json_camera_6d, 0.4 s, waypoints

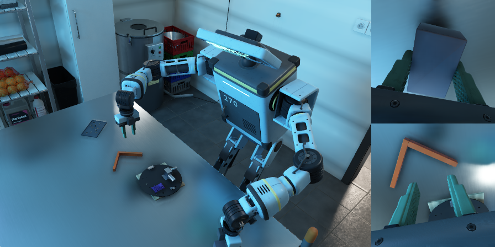R -287 52 1512, -2 83 55, 81 -32 50, 40. L 155 470 1128, -6 79 61, 16 61 -78, 53. Base. Camera 1113, 5 -80 -60
{"right": {"position": [-0.287, 0.052, 1.512], "rotation": [-0.592, -0.455, 0.665, 0.805, -0.317, 0.501], "gripper": 0.040}, "left": {"position": [0.155, 0.470, 1.128], "rotation": [0.984, -0.052, 0.168, 0.165, 0.608, -0.776], "gripper": 0.053}, "base": [0.000, 0.000, 0.000]}

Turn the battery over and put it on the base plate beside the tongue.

{"right": {"position": [-0.287, 0.052, 1.513], "rotation": [-0.591, -0.457, 0.665, 0.806, -0.316, 0.500], "gripper": 0.040}, "left": {"position": [0.130, 0.394, 1.140], "rotation": [0.968, 0.247, 0.049, -0.144, 0.702, -0.698], "gripper": 0.043}, "base": [0.000, 0.000, 0.000]}
